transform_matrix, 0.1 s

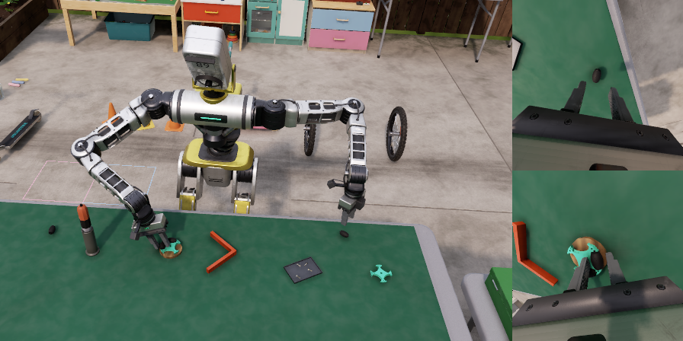R 413 -130 30, 0 35 -94, 6 -94 -35, 30. L 251 530 91, 0 1 -100, -83 56 0, 42. Base. Camera 1525 248 1286, -78 -4 -62, -9 99 5
right matrix: 0.998 0.056 -0.004 0.413 0.054 -0.937 0.346 -0.130 0.016 -0.345 -0.938 0.030; gripper: 0.030
left matrix: -0.558 -0.830 0.002 0.251 -0.830 0.558 0.008 0.530 -0.008 0.003 -1.000 0.091; gripper: 0.042
base: 0.000 0.000 0.000

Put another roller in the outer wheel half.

right matrix: 0.998 0.055 -0.004 0.413 0.054 -0.937 0.344 -0.130 0.015 -0.344 -0.939 0.033
left matrix: -0.558 -0.830 0.002 0.251 -0.830 0.558 0.008 0.530 -0.008 0.003 -1.000 0.087
